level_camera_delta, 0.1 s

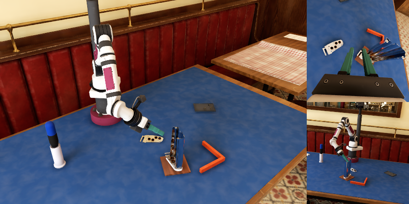R 19 675 864, 62 70 34, 65 -22 -73, 26. Camera 804, 0 52 85, 100 0 0

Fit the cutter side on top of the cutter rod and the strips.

R498506510492482499500
